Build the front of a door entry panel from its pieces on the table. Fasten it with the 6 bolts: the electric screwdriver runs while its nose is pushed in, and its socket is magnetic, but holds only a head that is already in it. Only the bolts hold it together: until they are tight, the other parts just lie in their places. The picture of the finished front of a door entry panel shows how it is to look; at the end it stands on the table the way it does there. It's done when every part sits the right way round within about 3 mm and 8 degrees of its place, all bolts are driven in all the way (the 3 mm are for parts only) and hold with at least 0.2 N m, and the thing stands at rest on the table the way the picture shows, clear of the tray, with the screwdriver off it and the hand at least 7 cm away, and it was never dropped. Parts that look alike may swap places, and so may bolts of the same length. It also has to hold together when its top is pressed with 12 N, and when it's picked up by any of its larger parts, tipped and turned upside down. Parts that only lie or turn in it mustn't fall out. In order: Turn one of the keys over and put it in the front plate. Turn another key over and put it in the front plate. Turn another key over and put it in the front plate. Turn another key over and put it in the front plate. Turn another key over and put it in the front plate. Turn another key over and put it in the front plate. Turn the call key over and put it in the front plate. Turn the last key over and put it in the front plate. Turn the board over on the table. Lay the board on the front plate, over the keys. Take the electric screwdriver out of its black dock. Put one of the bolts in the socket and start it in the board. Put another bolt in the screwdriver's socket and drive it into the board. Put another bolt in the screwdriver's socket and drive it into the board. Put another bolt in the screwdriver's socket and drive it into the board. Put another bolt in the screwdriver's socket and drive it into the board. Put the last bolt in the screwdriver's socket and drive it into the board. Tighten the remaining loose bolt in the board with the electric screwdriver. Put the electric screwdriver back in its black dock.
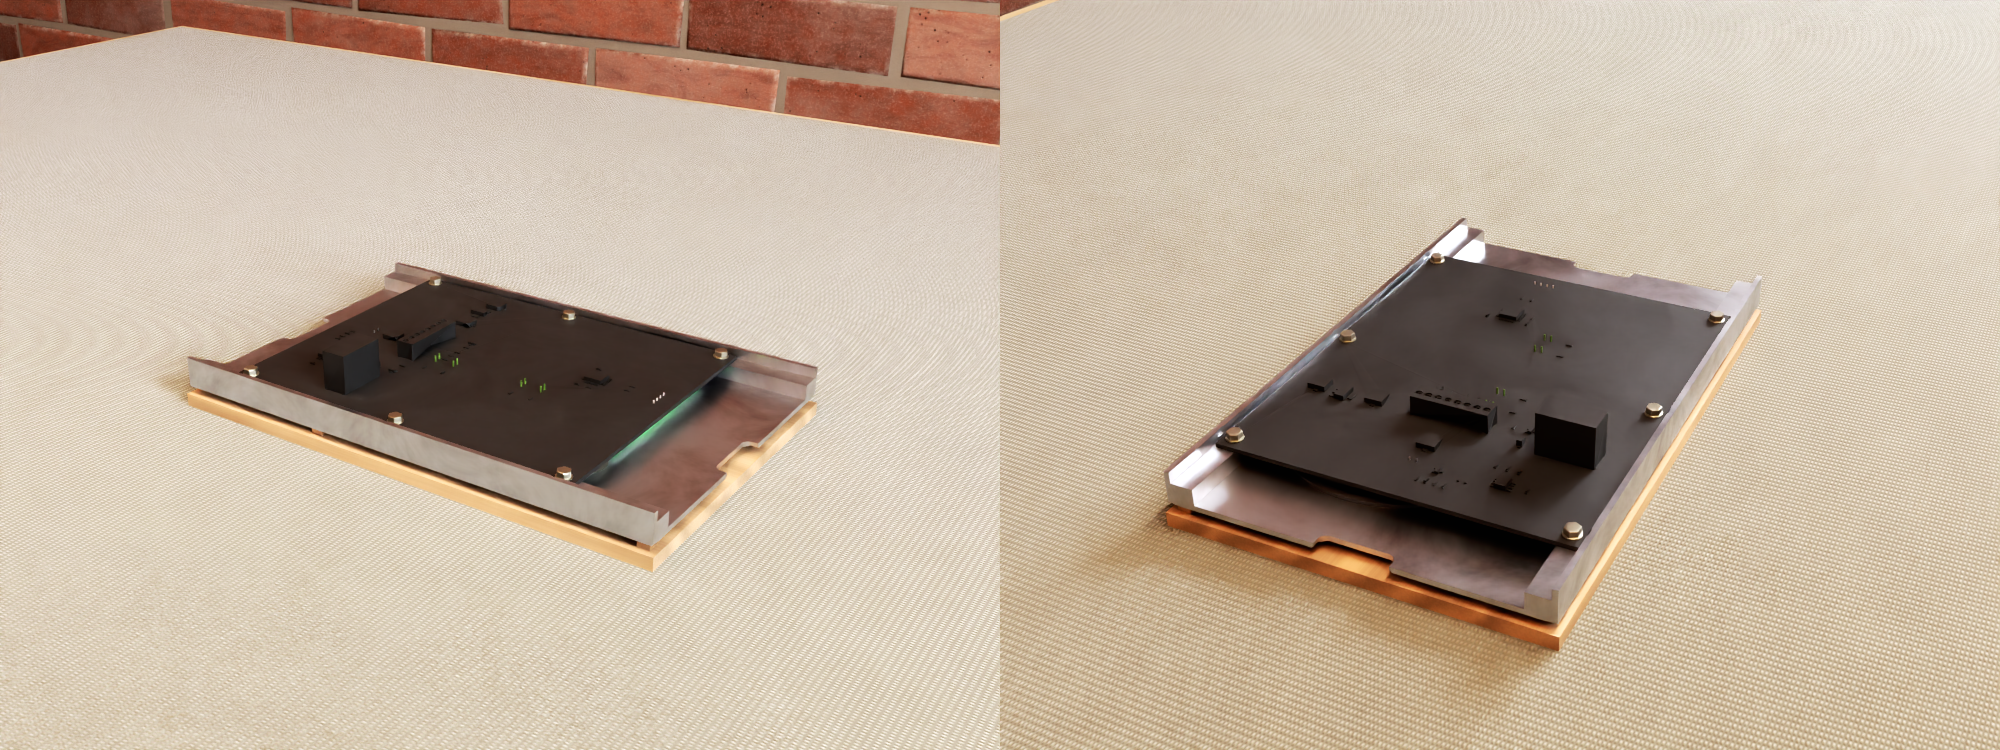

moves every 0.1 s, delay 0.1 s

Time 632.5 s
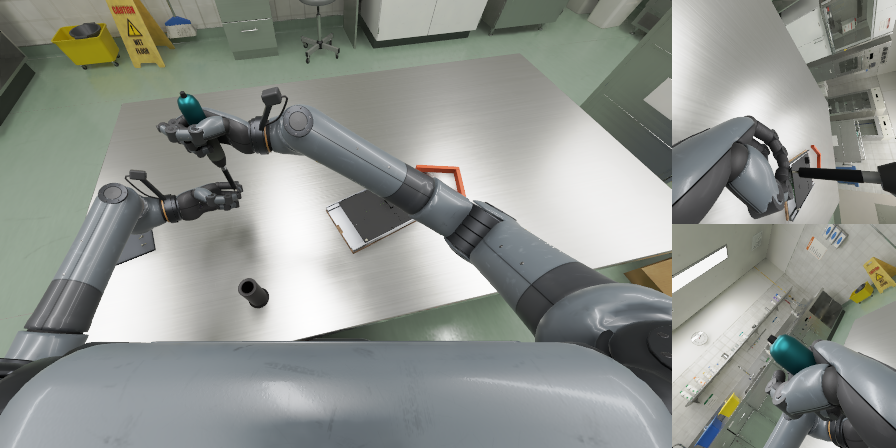C560 R432572330427498432432499573000t538559605i524538569m506537569r487533563e560592301 L444620340599489488484444419000t518459607i524448608m506456571r487459563e396601236 E500560

Rm501507490r500509492
Ri501509488m501507490r500509492
Rm501508490r500509492
Rm501507490r500509492
Rm501507490r500509492
Rm501507490r500509492
Rm501507490r500509492
Rm501507490r500509492
Rm501507490r500509492
Rm501507490r500509492
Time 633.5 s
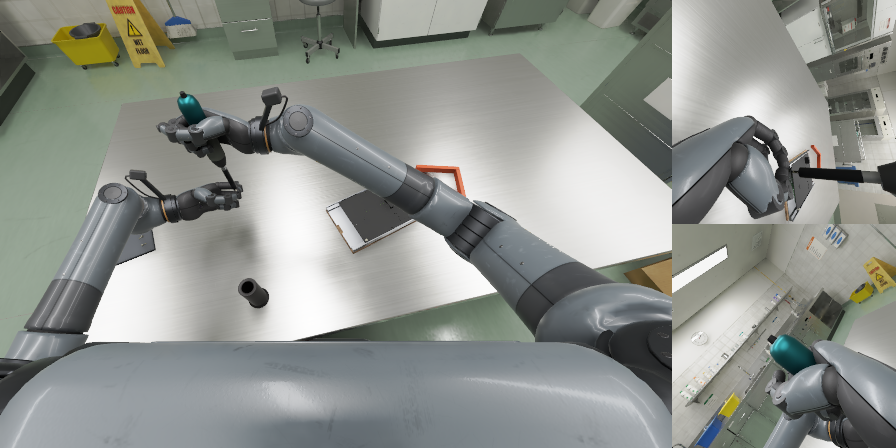C560 R432572330427498432432499573000t538559605i524538569m506537569r487533563e560592301 L444620340599489488484444419000t518459607i524448608m506456571r487459563e396601236 E500560

Rm501507490r500509492
Rm501507490r500509492
Rm501507490r500509492
Ri501509487m501507490r500509492
Ri501509487m501507490r500509492
Ri501509487m501507490r500509492
Ri501509487m501507490r500509492
Rm501507490r500509492
Ri501508487m501507490r500509492
Rm501507490r500509492
Rm501507490r500509492
Rm501507490r500509492
Rm501507490r500509492
Rm501507490r500509492
Rm501507490r500509492
Rm501507490r500509492
Rm501507490r500509492
Rm501507490r500509492
Rm501507490r500509492
Rm501507490r500509492
Rm501507490r500509492
Rm501507490r500509492
Rm501507490r500509492
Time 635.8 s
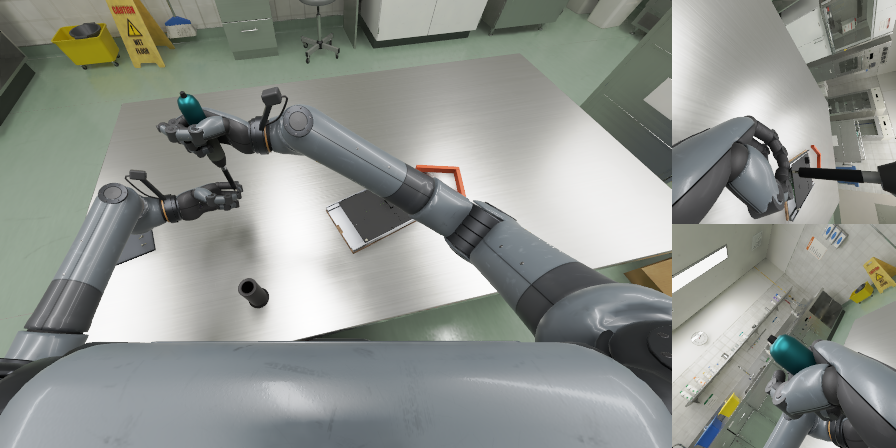C560 R432572330427498432432499573000t538559605i524538569m506537569r487533563e560592301 L444620340599489488484444419000t518459607i524448608m506456571r487459563e396601236 E500560

Rm501507490r500509492
Rm501507490r500509492
Rm501507490r500509492
Rm501507490r500509492
Rm501507490r500509492
Rm501507490r500509492
Rm501507490r500509492
Rm501507490r500509492
Rm501507490r500509492
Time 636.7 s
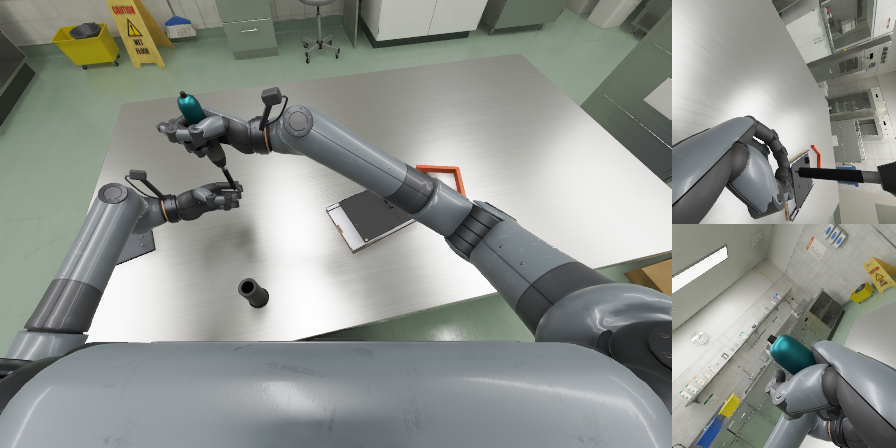C560 R432572330427498432432499573000t538559605i524538569m506537569r487533563e560592301 L444620340599489488484444419000t518459607i524448608m506456571r487459563e396601236 E500560

Rm501507490r500509491
Rm501507490r500509491
Rm501507490r500509492
Rm501508490r500509492
Rm501508490r500509492
Rm501508490r500509492
Rm501507490r500509492
Rm501507490r500509492
Rm501508490r500509492
Rm501508490r500509492
Rm501508490r500509492
Rm501507490r500509492
Rm501507490r500509492
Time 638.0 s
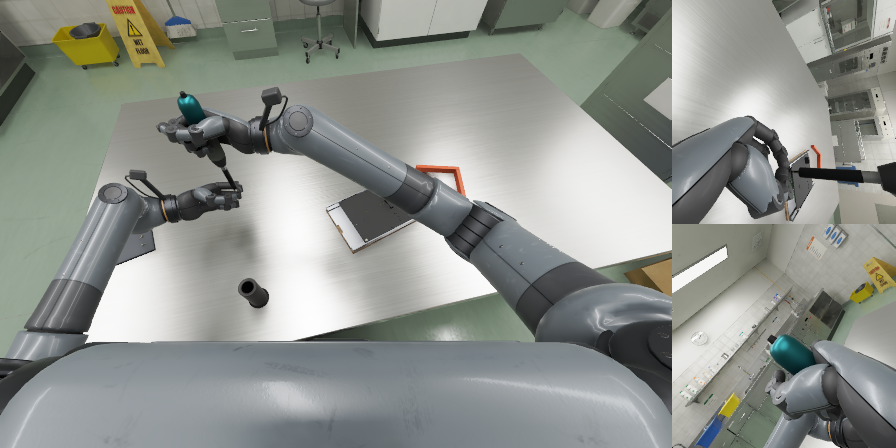C560 R432572330427498432432499573000t538559605i524538569m506537569r487533563e560592301 L444620340599489488484444419000t518459607i524448608m506456571r487459563e396601236 E500560

Rm501508490r500509492
Rm501508490r500509492
Rm501508490r500509492
Rm501507490r500509492
Rm501507490r500509492
Rm501508490r500509492
Rm501508490r500509492
Rm501508490r500509492
Rm501508490r500509492
Rm501508490r500509492
Rm501508490r500509492
Rm501508490r500509492
Rm501508490r500509492
Rm501508490r500509492
Rm501508490r500509492
Rm501508490r500509492
Rm501508490r500509492
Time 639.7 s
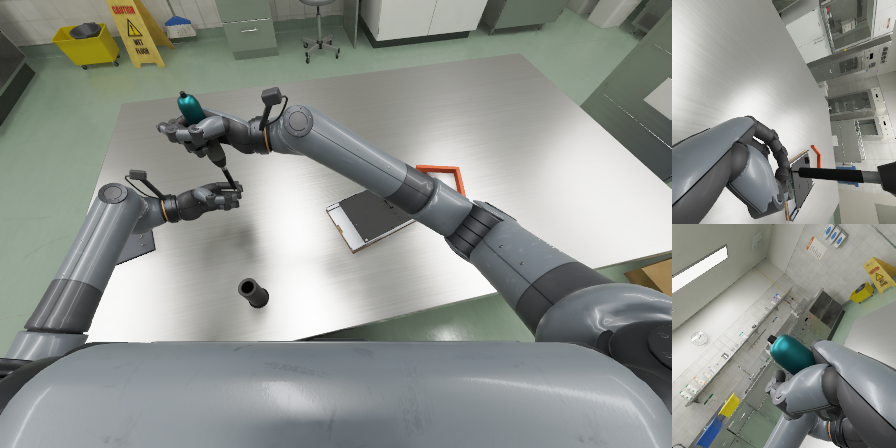C560 R432572330427498432432499573000t538559605i524538569m506537569r487533563e560592301 L444620340599489488484444419000t518459607i524448608m506456571r487459563e396601236 E500560

Rm501508490r500509492
Rm501508490r500509492
Rm501508490r500509492
Rm501508490r500509492 L500501499i500500501
Rm501508490r500509492 L500503499t499502500i500498501m500500501r500500502
R504499501500501499500m501508490r500509492 L499505500t499505500i500495501m500500503r500500503
R515500505500504499500m501508490r500509492 L494505501t500507500i501494500m500500504r500501504
R527503509500507499500m501508490r500509492 L493504502501500501500
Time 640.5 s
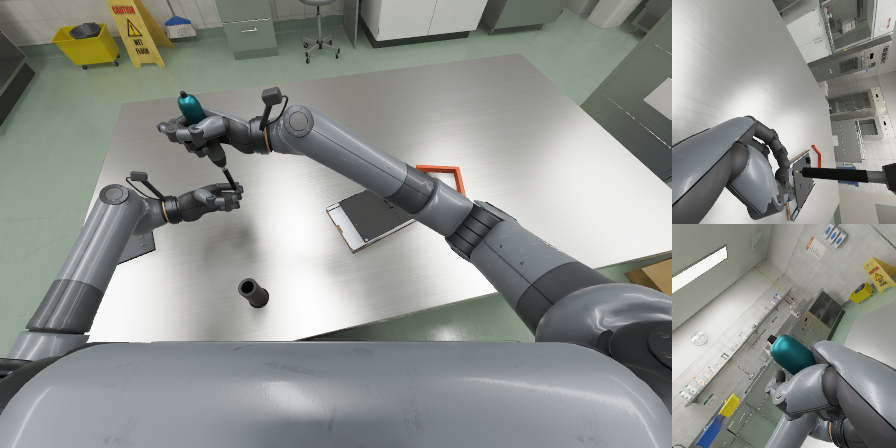C560 R434572331425498434434500575000t538559605i524538569m506537569r487533563e564592301 L443621340599489488484444419000t517463607i525444609m506456574r487460566e396602236 E500560

R538509513499511500500m501508490r500509492 L503502505505499504500r500500501
R546514516499513500500m501508490r500509492 L516500508510499507500
R549517518499513500500m501507490r500509492 L529500512516499511500
R549517519499513501500m501507490r500509492e537505476 L538500514520498515500
R549516520498514502500m501508490r500509492 L544500515522498517500
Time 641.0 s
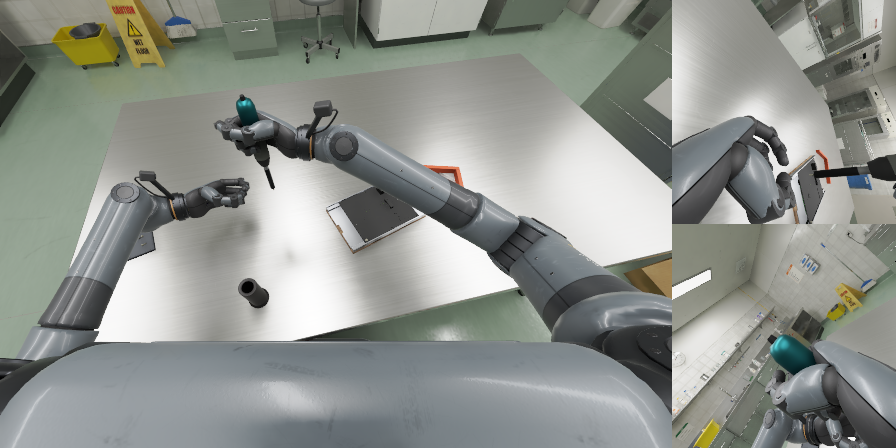C560 R457580341412496453453502588000t538559605i524538569m506536569r487533563e584595291 L452623346599508489493462408001t518466607i525442609m506456575r487460567e399604238 E500560

R548515520498513502500m501508490r500509492 L548501515523499517500
R547515521499513502500m501508490r500509492 L550503517522501517500
R547516522499513503500m501507490r500509492 L550505519521501517500
R547515521498513503500m501507490r500509492 L550505521521502516500
R548514520498514503500m501508490r500509492 L549505522520503516500
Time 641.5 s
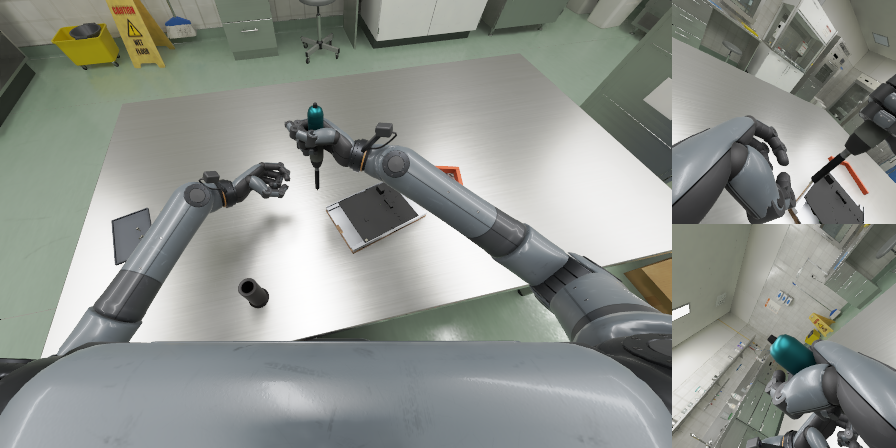C560 R480587352404490474474503596000t538559605i524538569m506537569r487533563e596599275 L476626355592538496498496400001t518466607i525442609m506456575r487460567e406609247 E500560

R549513519498514504500m501508490r500509492 L547506523519504516500
R547512518498513504500m501508490r500509492 L545508524519506515500
R540511517498512504500m501508490r500509492 L544510525518508514500
R533511516498510503500m501508491r500509492 L541512526517509513500
R525510513499507502500m501508491r500509492 L534513525515509510500
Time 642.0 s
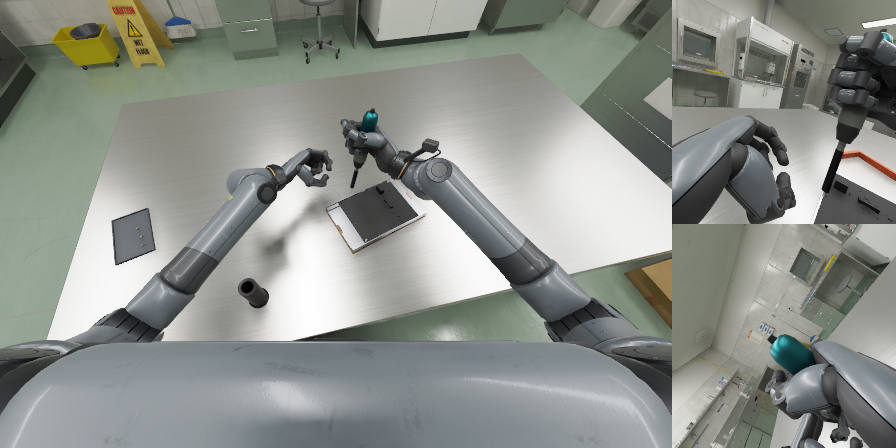C560 R506595364402482500499507600000t538559605i524538569m506537569r487533563e597605261 L502632370577563504480531407001t518466607i525442609m506456575r487460567e418610267 E500560

R519509509499504502500m501507490r500509492 L526512521513509508500
R512510505m501507490r500509492 L517509516511509506500
R506510503500501499500m501507490r500509492 L510507512509508504500
R502505501m501507490r500509492 L504504508507506503500
Rm501507490r500509492 L501502505504505502500
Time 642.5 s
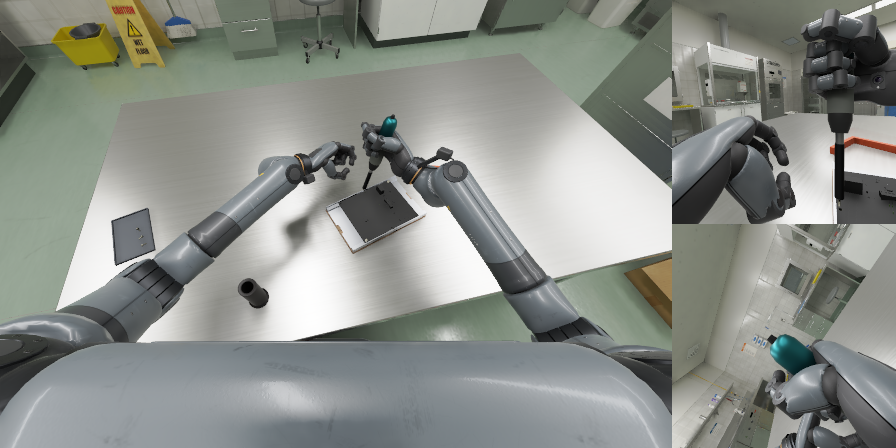C560 R512600367402481505503507600000t538559605i524538569m506537569r487533563e593609258 L510637378572570506463544418001t518466607i525442609m506456575r487460567e421603281 E500560

Rm501507490r500509492 L500500502502503501500
Rm501508490r500509492
Rm501508490r500509492
Rm501508490r500509492
Rm501507490r500509492
Rm501507490r500509492
Rm501508490r500509492
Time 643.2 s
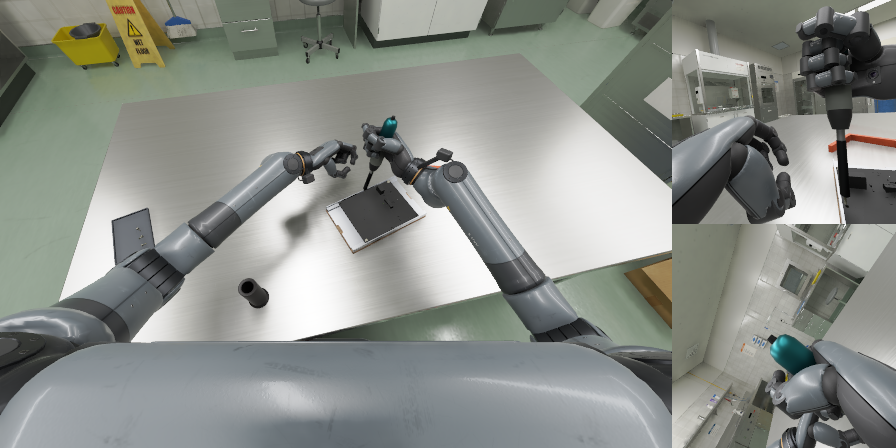C560 R512600367402481505503507600000t538559605i524538569m506537569r487533563e593609258 L510637379571570505460546421001t518466607i525442609m506456575r487460567e421603283 E500560

Rm501508491r500509492
Rm501508491r500509492
Rm501507490r500509492
Rm501507490r500509492
Rm501507490r500509492
Rm501507490r500510492
Rm501507490r500510492
Rm501507490r500509492
Rm501507490r500509492
Rm501507490r500509492
Rm501507490r500509492
Rm501508490r500509492
Rm501508490r500509492
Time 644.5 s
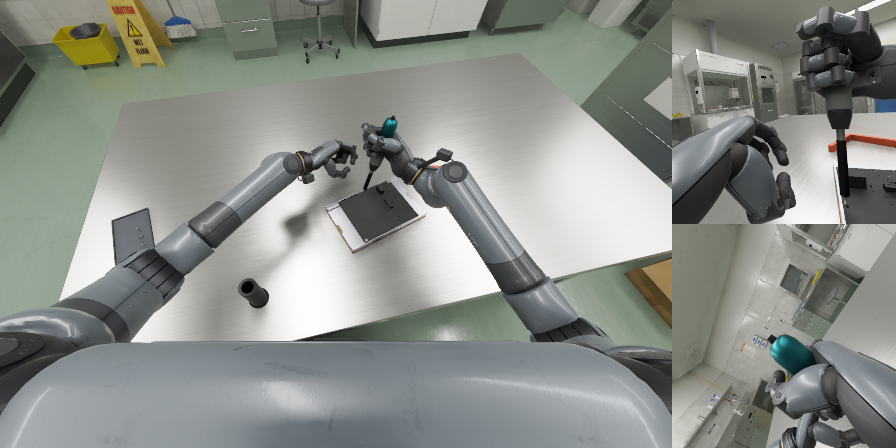C560 R512600367402481505503507600000t538559605i524538569m506537569r487533563e593609258 L510637379571570505460546421001t518466607i525442609m506456575r487460567e421603283 E500560

Rm501507490r500509492
Rm501507490r500509492
Rm501507490r500509492
Rm501508490r500509492
Rm501508490r500509492
Rm501507490r500509492
Rm501507490r500509492
Rm501507490r500509492
Rm501508490r500509492
Rm501508490r500509492
Rm501507490r500509492
Rm501507490r500509492
Rm501508490r500509492
Rm501508490r500509492
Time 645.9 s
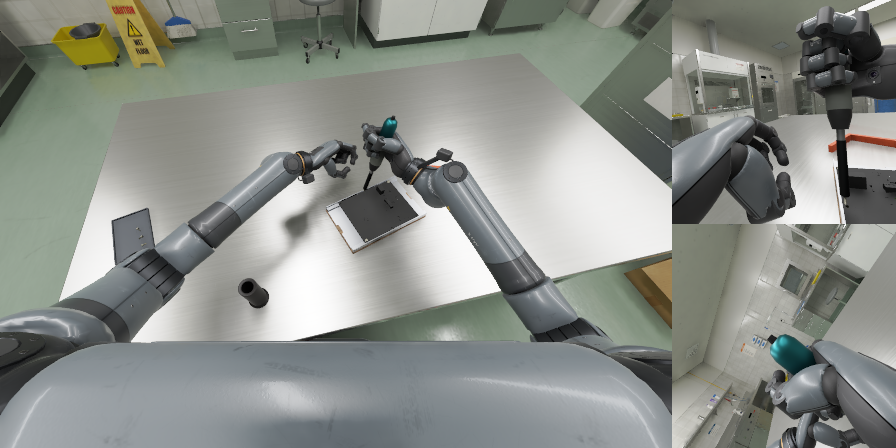C560 R512600367402481505503507600000t538559605i524538569m506537569r487533563e593609258 L510637379571570505460546421001t518466607i525442609m506456575r487460567e421603283 E500560

Rm501507490r500509492
R500500499m501507490r500509492
R500502499m501508490r500509492
R501503499m501508491r500509492
R502503499m501508491r500509492
R502502500m501507490r500509492
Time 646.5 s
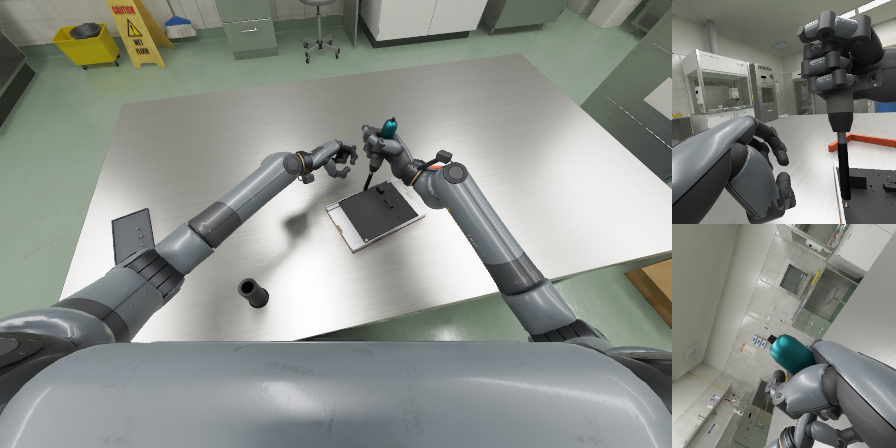C560 R513601367402481505503507600000t538559605i524538569m506537569r487533563e592609257 L510637379571570505460546421001t518466607i525442609m506456575r487460567e421603283 E500560

R502501500m501507490r500509492
R502500500m501507490r500509492
Rm501507490r500509492
R501500500m501507490r500509492
R501500500m501507490r500509492
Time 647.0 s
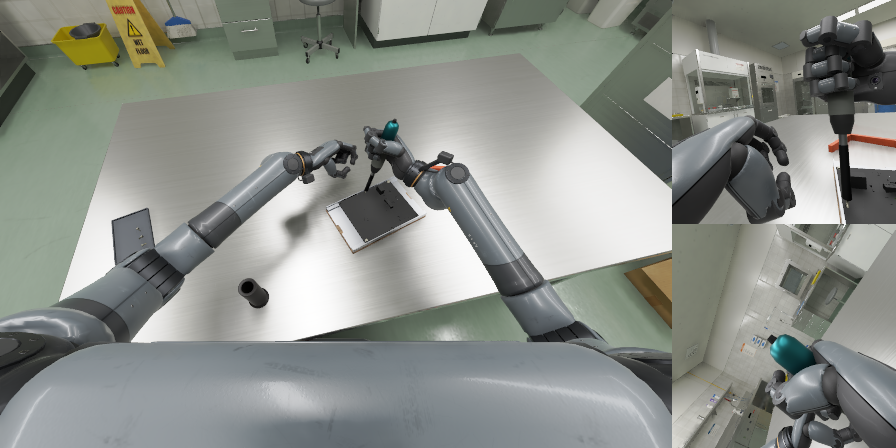C560 R514601367402481505503507600000t538559605i524538569m506537569r487533563e592610257 L510637379571570505460546421001t518466607i525442609m506456575r487460567e421603283 E500560

R496501498501500497500m501507490r500509492
R489501495503500493500m501507490r500509492e511492505
R486501494504500490500m501507490r500509492
R485502493504500490500m501507490r500509492
R487503494503500492500m501507490r500509492
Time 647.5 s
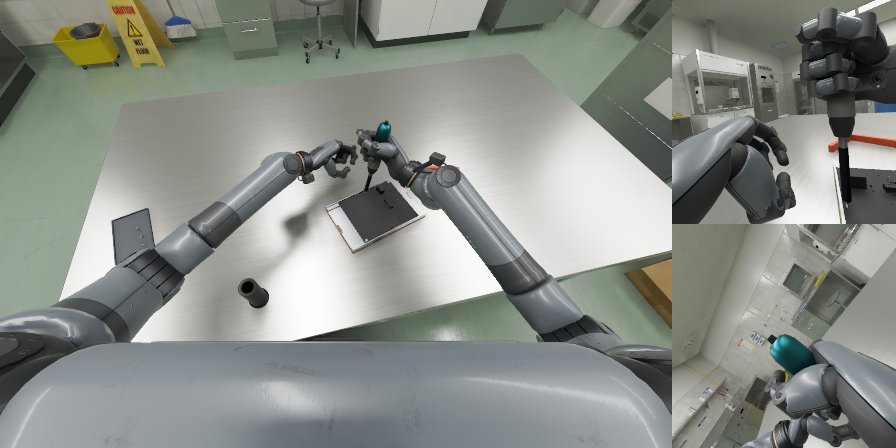C560 R508603365400492504504502600000t538559605i524538569m506537569r487533563e596606259 L510637379571570505460546421001t518466607i525442609m506456575r487460567e421603283 E500560

R489502496502500493500m501507490r500509492
R493501497501500495500m501507490r500509492
Rm501507490r500509492
Rm501507490r500509492
R501500500500500500500m501507490r500509492
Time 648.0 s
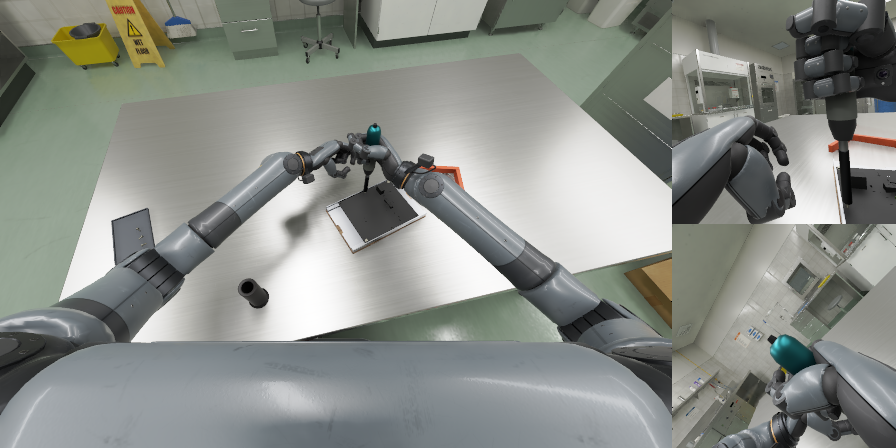C560 R505604364400498504504499600000t538559605i524538569m506537569r487533563e601601263 L510637379571570505460546421001t518466607i525442609m506456575r487460567e421603283 E500560

Rm501507490r500509492
Rm501507490r500509492
R500500500m501507490r500509492
Rm501507490r500509492
R500501498499494500500m501507490r500509492
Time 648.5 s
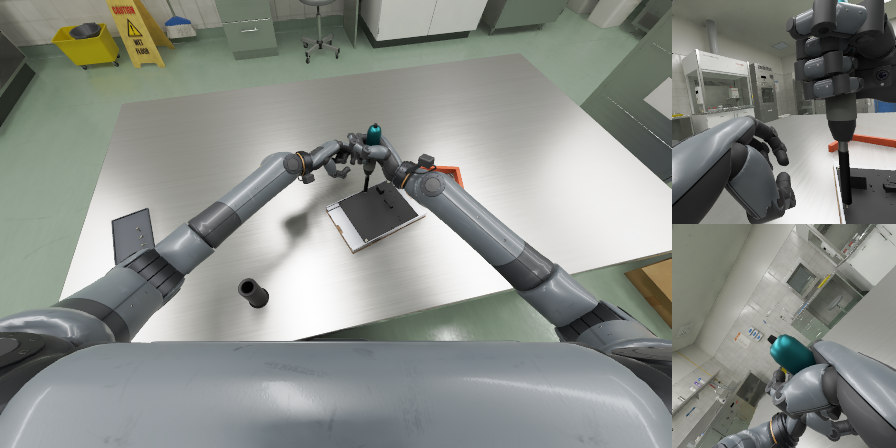C560 R505604364400498504504499600000t538559605i524538569m506537569r487533563e600602262 L510637379571570505460546421001t518466607i525442609m506456575r487460567e421603283 E500560

R500501496500487500500m501507490r500509492
R500500498500494500500m501507490r500509492
R499500503500508500500m501508490r500509492
R487496503501511500500m501508491r500509492e528467524
R489497501501509500500i500508487m501508491r500509492e541436546
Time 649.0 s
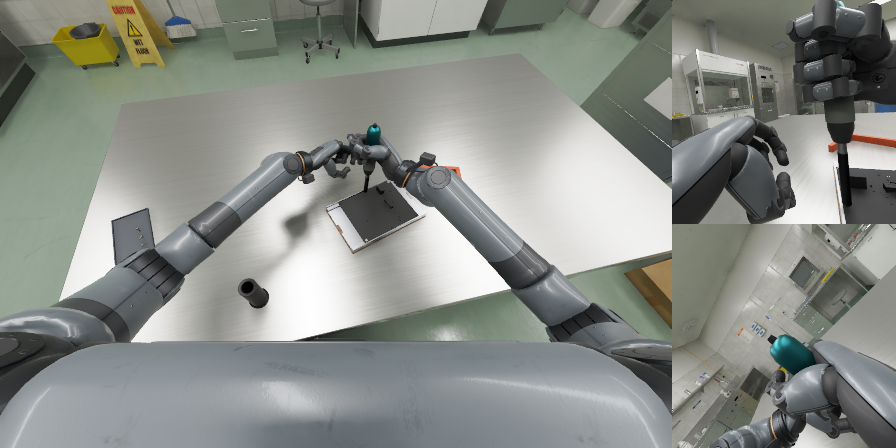C560 R503604364400499503503499600000t538559605i524538569m506537569r487533562e602599266 L510637379571570505460546421001t518466607i525442609m506456575r487460567e421603283 E500560

R505500503500510502500m501508491r500509492e534434542
R511502506499511502500m501507490r500509492e515462522
R505500503500507501500m501507490r500509492
R502499498501498499500m501507490r500509492
R502499496501491499500m501507490r500509492e500507492
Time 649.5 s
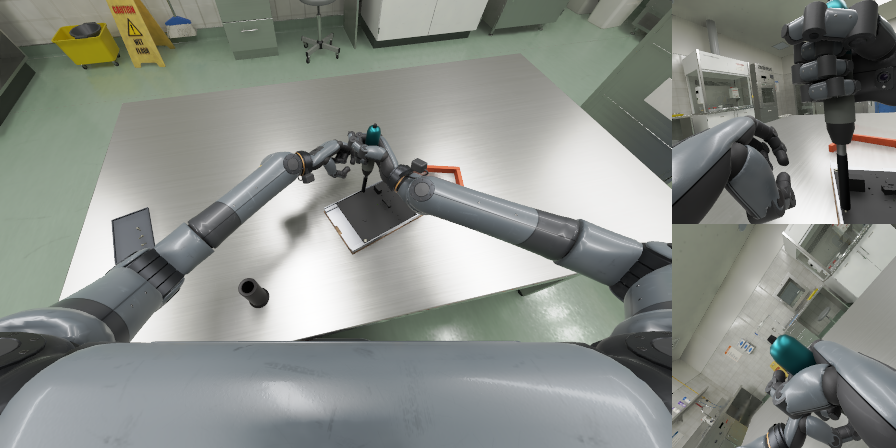C560 R505604365401496514514499599000t538559605i524538569m506537569r487533563e611582277 L511637379571570505460546421001t518466607i525442609m506456575r487460567e421603283 E500560

R502500495500488498500m501507490r500509492e501500498
R501501494500485498500m501507490r500509492
R501501494501486499500m501507490r500509492
R500501499500498499500m501507490r500509492
R501501504500510498500m501507490r500509492e495534474
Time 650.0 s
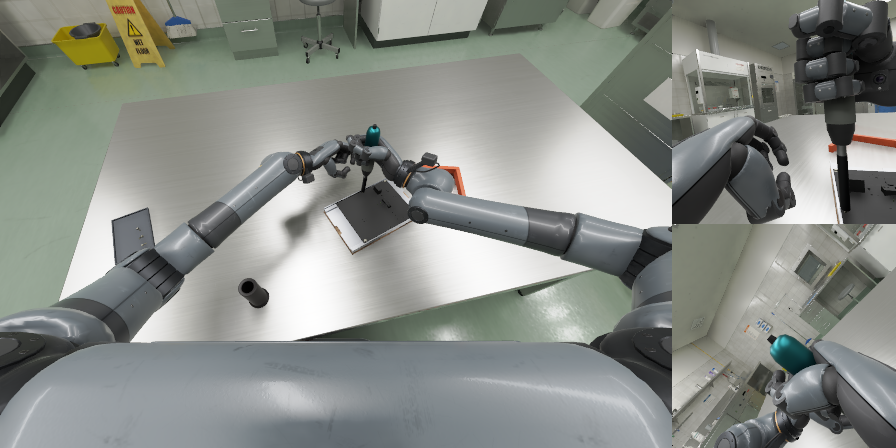C560 R505604363400496496496499600000t538559605i524538569m506537569r487533563e611578280 L511637379571570505460546421001t518466607i525442609m506456575r487460567e421602283 E500560

R502501502500509498500m501507490r500509492
Rm501507490r500509492
Rm501507490r500509492
Rm501507490r500509492
Rm501507490r500509492
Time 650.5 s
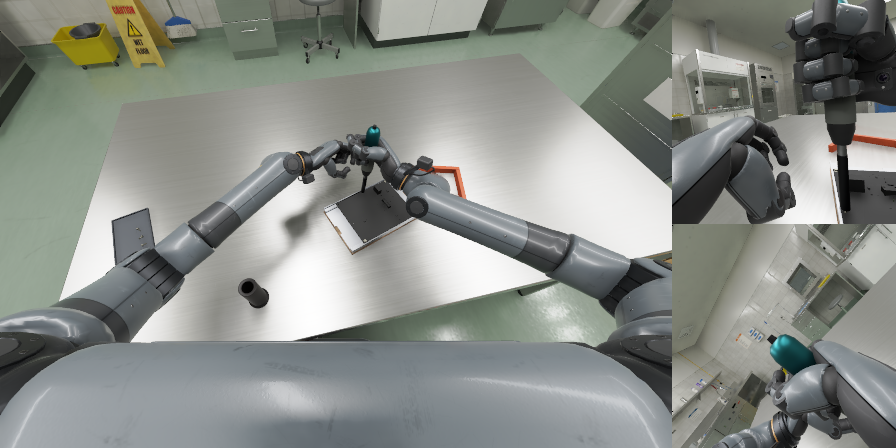C560 R505604364400497504504499600000t538559605i524538569m506537569r487533563e610586273 L511637379571570505460546421001t518466607i525442609m506456575r487460567e421603283 E500560

R502501500m501507490r500509491
R502502501m501507490r500509491
R502504501500500500500m501507490r500509491
R502505501m501507490r500509491
R502505500i500509487m501507490r500509492
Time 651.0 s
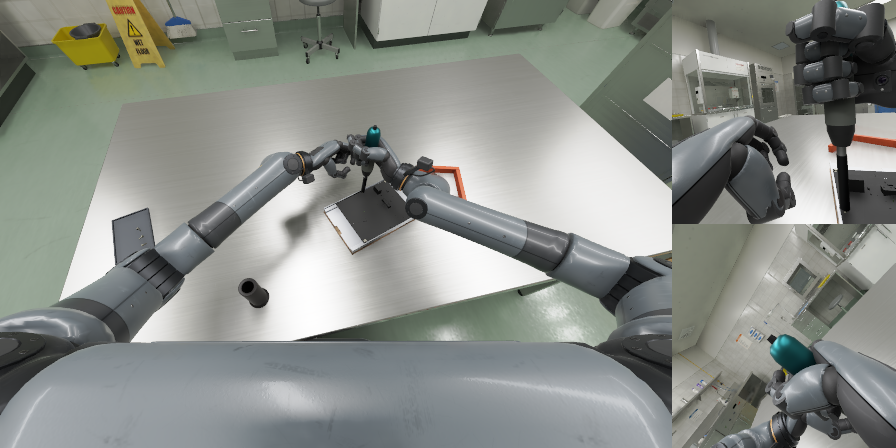C560 R505605364400496504504499600000t538559605i524538569m506537569r487533563e610586275 L511637379571570505460546421001t518466607i525442609m506456575r487460567e421603283 E500560

Ri500509487m501507490r500509492
Ri500509488m501507490r500509492
Ri500509488m501507490r500509491
R502504501i500509487m501507490r500509491
Ri500509487m501507490r500509491
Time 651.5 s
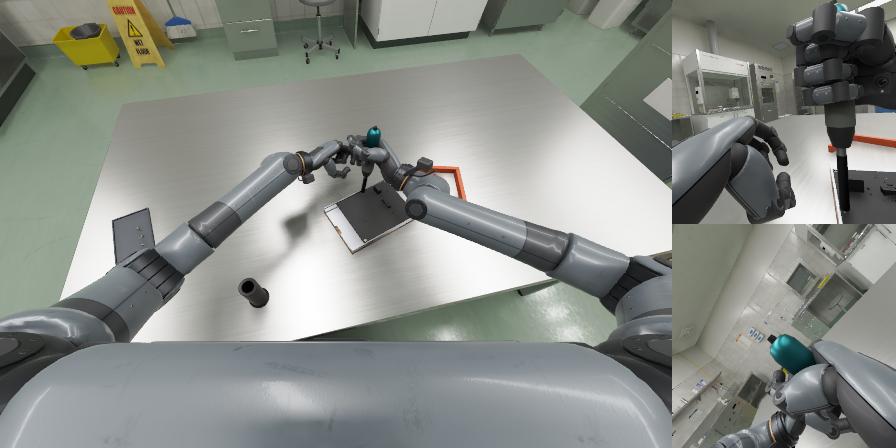C560 R505605364400496504504499600000t538559605i524538569m506537569r487533563e610586275 L511637379571570505460546421001t518466607i525442609m506456575r487460567e421603283 E500560

Ri500509487m501507490r500509491
Ri500509488m501507490r500509491
Ri500509488m501507490r500509491
Ri500509488m501507490r500509491
R501504500i500509487m501507490r500509491
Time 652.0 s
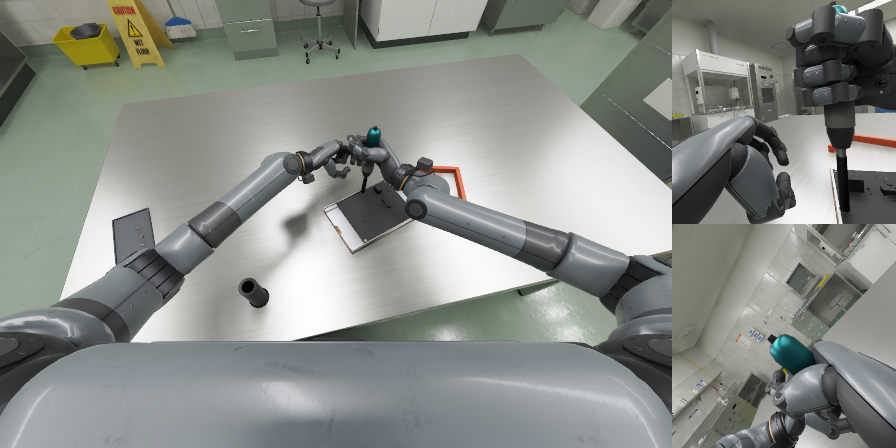C560 R505605364400496504504500600000t538559605i524538569m506537569r487533563e610586275 L511637379571570505460546421001t518466607i525442609m506456575r487460567e421603283 E500560

Ri500509487m501507490r500509491
Ri500509488m501507490r500509492
R502504500i500509488m501508490r500509492
Ri500509488m501508490r500509492
R502504500i500509487m501507490r500509491
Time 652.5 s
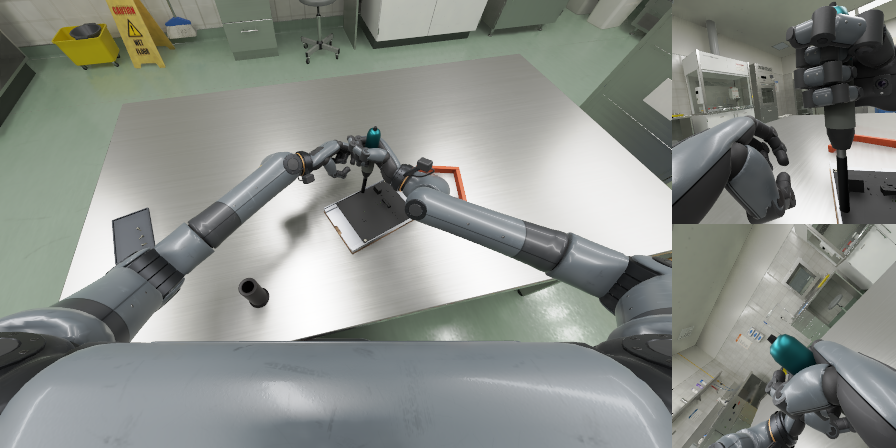C560 R505606364400496504504499600000t538559605i524538569m506537569r487533563e610586275 L511637379571570505460546421001t518466607i525442609m506456575r487460567e421603283 E500560

Ri500509487m501507490r500509491
Ri500509487m501507490r500509491
Ri500509488m501507490r500509491
R502505500i500509488m501507490r500509491
Ri500509487m501508490r500509491
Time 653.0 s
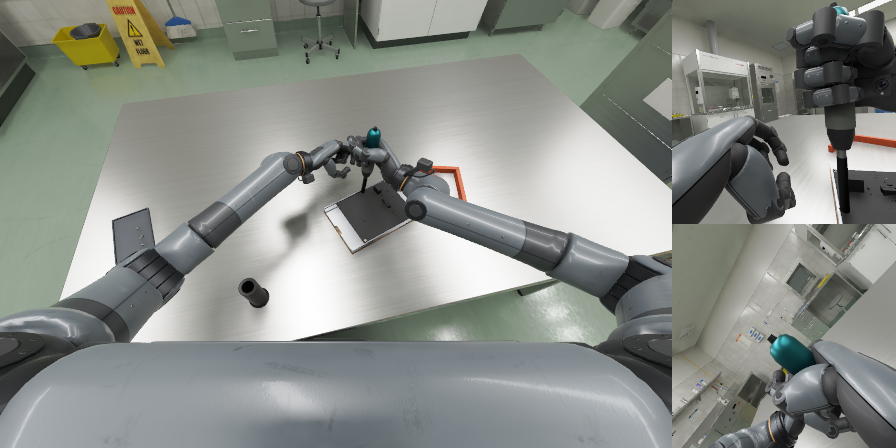C560 R505606364400496504504499600000t538559605i524538569m506537569r487533563e610586275 L511637379571570505460546421001t518466607i525442609m506456575r487460567e421603283 E500560

Ri500509487m501508490r500509491
Ri500509487m501507490r500509491
Ri500509488m501507490r500509491
Ri500509488m501507490r500509491
Ri500509487m501508490r500509491
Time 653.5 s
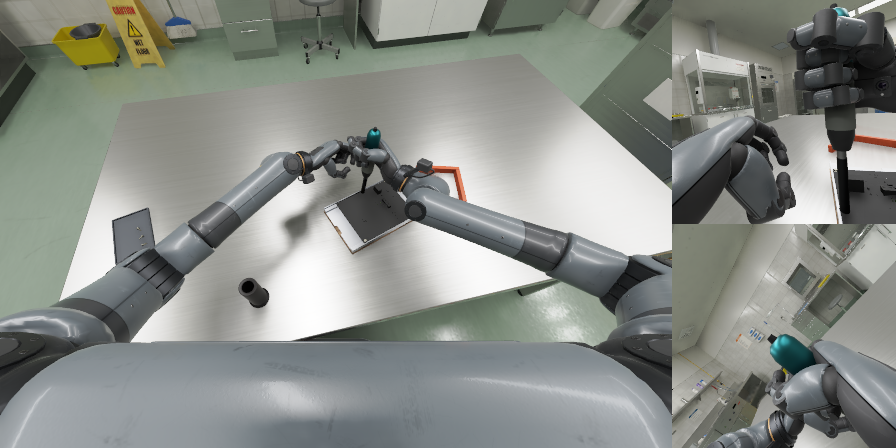C560 R505606364400496504504499600000t538559605i524538569m506537569r487533563e610586275 L511637379571570505460546421001t518466607i525442609m506456575r487460567e421603283 E500560

Ri500509487m501508490r500509491
Ri500509487m501507490r500509491
Ri500509488m501507490r500509491
Ri500509488m501508491r500509492
Ri500509488m501508491r500509492
